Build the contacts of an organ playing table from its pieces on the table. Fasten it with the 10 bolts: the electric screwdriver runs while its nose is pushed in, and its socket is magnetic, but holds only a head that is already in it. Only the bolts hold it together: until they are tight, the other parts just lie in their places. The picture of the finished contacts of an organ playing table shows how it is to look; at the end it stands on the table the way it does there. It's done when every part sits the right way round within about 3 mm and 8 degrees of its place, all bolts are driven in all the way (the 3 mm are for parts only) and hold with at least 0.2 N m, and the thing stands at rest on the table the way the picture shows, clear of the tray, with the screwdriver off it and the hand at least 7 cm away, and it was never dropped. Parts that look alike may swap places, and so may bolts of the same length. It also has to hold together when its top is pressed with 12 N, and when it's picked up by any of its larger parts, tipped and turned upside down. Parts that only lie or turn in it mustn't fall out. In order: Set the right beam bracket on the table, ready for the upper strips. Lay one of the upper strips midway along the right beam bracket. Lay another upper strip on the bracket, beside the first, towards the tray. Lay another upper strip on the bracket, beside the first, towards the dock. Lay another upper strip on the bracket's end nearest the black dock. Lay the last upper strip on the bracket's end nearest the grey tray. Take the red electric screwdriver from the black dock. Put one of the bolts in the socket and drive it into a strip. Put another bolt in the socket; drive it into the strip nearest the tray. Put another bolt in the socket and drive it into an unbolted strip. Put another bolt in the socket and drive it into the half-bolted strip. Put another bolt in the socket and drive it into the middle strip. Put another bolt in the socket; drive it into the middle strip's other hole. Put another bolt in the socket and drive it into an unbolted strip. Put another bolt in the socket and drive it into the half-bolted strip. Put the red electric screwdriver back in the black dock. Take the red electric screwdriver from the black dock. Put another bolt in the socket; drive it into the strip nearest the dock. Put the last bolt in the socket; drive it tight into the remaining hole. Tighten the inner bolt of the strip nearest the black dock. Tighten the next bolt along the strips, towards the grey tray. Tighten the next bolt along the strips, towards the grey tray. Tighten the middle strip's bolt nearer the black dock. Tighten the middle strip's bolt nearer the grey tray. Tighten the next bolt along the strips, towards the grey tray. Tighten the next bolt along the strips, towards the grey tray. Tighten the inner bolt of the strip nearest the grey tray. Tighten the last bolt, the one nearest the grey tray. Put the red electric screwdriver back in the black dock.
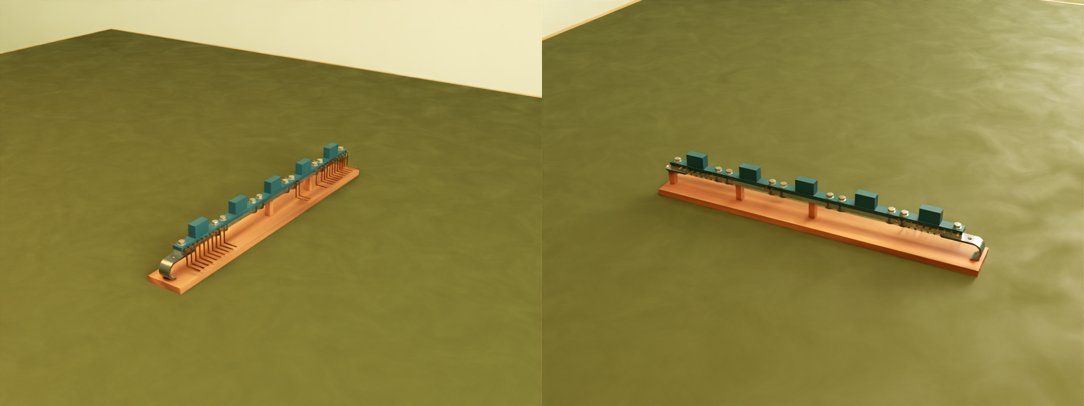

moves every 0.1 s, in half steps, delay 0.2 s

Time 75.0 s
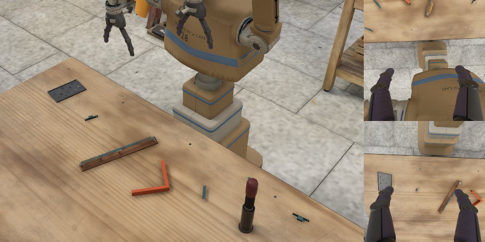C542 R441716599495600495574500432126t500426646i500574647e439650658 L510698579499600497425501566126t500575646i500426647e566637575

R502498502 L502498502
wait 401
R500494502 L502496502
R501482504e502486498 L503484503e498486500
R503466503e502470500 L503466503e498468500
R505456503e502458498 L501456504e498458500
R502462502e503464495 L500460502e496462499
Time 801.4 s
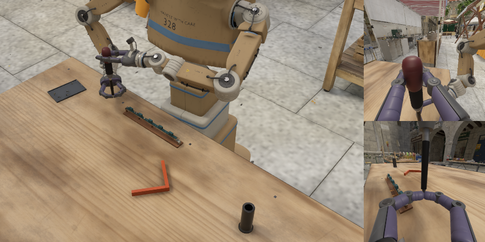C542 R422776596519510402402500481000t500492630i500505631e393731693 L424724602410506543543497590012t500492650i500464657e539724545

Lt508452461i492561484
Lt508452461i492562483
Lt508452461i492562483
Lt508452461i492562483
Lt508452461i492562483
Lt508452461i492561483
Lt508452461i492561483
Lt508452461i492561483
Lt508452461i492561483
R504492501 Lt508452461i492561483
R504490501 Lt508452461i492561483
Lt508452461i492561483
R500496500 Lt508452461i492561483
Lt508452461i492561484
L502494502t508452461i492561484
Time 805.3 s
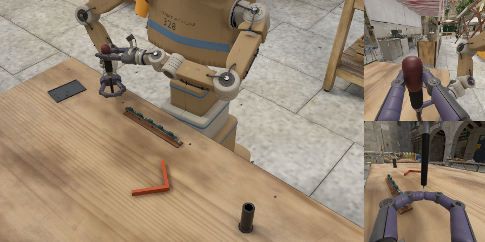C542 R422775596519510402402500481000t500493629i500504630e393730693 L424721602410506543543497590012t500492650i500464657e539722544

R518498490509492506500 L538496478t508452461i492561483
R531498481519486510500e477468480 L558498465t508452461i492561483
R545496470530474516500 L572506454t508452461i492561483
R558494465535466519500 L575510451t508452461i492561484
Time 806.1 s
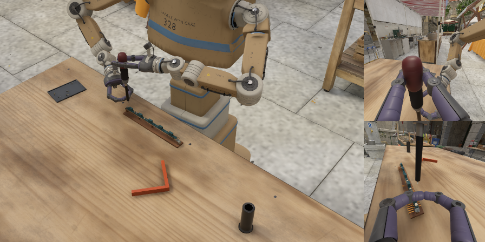C542 R435775587538537415410494457000t500493629i500504630e386719684 L443723589410506543543497590013t500492650i500463657e560722537

R546506466520462506500 L552518466t508452461i492562483
R537510474513474503500e513484426 L538520478t508452461i492562483
R524512487506486501500 L520516490t508452461i492561483
R513510495 L509510496t508452461i492561483
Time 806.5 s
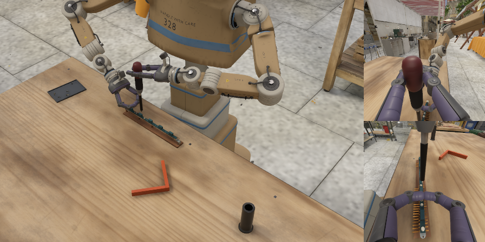C542 R447777578558554439428498430000t500493629i500504630e386712665 L456728580410506543543497590012t500492650i500464657e576721536

R504504499 L504504499t508452461i492561483
R502500500 Lt508452461i492561483
Lt508452461i492561483
Lt508452461i492561483
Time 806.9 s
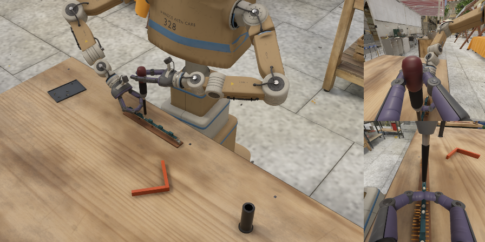C542 R451779576562556444433500426000t500493629i500504630e388712660 L459731578410506543543497590012t500492650i500464657e579722537

Lt508452461i492561483
Lt508452461i492561484
Lt508452461i492561484
Lt508452461i492561484
Lt508452461i492562483
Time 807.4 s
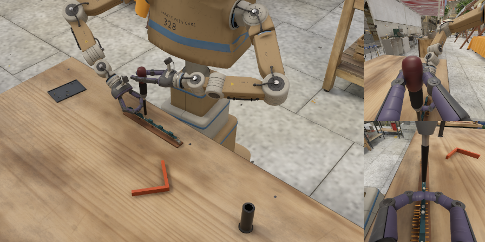C542 R451779575561556444433500426000t500493629i500504630e388712659 L459731578410506543543497590012t500492650i500464657e579722537

Lt508452461i492562483
Lt508452461i492562483
Lt508452461i492562483
Lt508452461i492561483
Lt508452461i492561483
Lt508452461i492561483
Lt508452461i492561483
Lt508452461i492561483
Lt508452461i492561483
Lt508452461i492561483
Lt508452461i492561483
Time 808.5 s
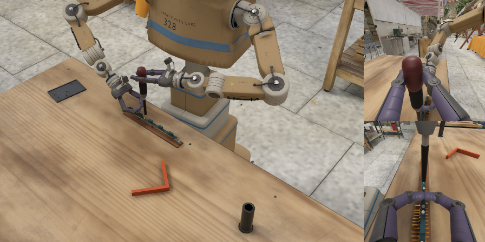C542 R451779575561556444433500426000t500493629i500504630e388712659 L459731578410506544543497590012t500492650i500464657e579722537

Lt508452461i492561484
Lt508452461i492561484
Lt508452461i492561484
Lt508452461i492562483
Lt508452461i492562483
Lt508452461i492562483
Lt508452461i492562483
Lt508452461i492561483
Lt508452461i492561483
Lt508452461i492561483
Lt508452461i492561483
Lt508452461i492561483
Lt508452461i492561483
Lt508452461i492561483
Lt508452461i492561484
Lt508452461i492561484
Lt508452461i492561484
Lt508452461i492562483
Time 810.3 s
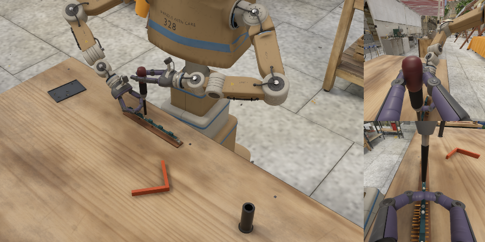C542 R451779575561556444433500426000t500493629i500504630e388712659 L459731578410506544543497590012t500492650i500464657e579722537

Lt508452461i492562483
Lt508452461i492562483
Lt508452461i492562483
Lt508452461i492561483
Lt508452461i492561483
Lt508452461i492561483
Lt508452461i492561483
Lt508452461i492561483
Lt508452461i492561483
Lt508452461i492561483
Lt508452461i492561483
Lt508452461i492561484
Lt508452461i492561484
L502498502t508452461i492561484
L502502502t508452461i492562483
L504506499t508452461i492562483
L503510497t508452461i492562483
